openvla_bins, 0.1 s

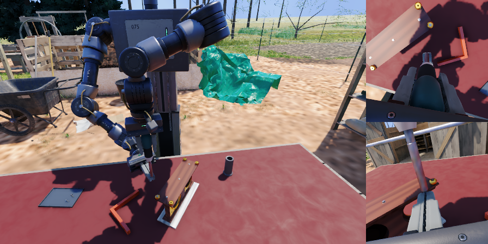R -123 212 693, 53 52 -67, -85 27 -46, 1. L -120 93 615, 3 88 48, -96 15 -22, 34. Base. Camera 665, -2 -88 -48

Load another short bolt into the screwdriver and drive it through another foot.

128 128 128 128 128 128 1 128 128 128 127 114 120 57 128 128 128
